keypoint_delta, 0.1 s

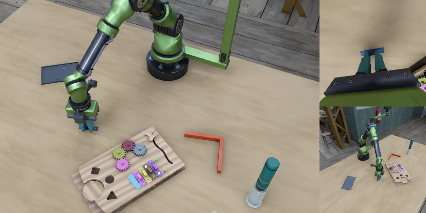R -250 976 699, 0 100 0, 99 0 -13, 17. Camera 993, 0 78 63, 100 0 0

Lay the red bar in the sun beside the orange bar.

R501489500517500498484500502
